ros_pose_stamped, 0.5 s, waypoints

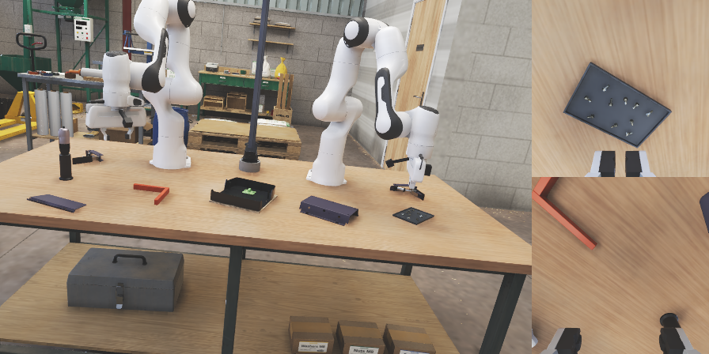R 423 -463 198, 0 1 -100, 66 -75 0, 60. L 386 619 123, 0 0 -100, -97 23 0, 8. Camera 1781 46 527, -95 2 -30, -1 99 10
right_pose: {position: {x: 0.4233, y: -0.4629, z: 0.1978}, orientation: {x: -0.937, y: -0.350, z: -0.004, w: 0.003}}
right_gripper: {position: 0.0598}
left_pose: {position: {x: 0.3855, y: 0.6187, z: 0.1225}, orientation: {x: -0.620, y: 0.785, z: -0.001, w: 0.002}}
left_gripper: {position: 0.0075}

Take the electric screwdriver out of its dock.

right_pose: {position: {x: 0.3996, y: -0.6007, z: 0.2271}, orientation: {x: -0.998, y: -0.062, z: -0.001, w: -0.002}}
left_pose: {position: {x: 0.3857, y: 0.6186, z: 0.1227}, orientation: {x: -0.620, y: 0.785, z: -0.001, w: 0.002}}
left_gripper: {position: 0.0088}
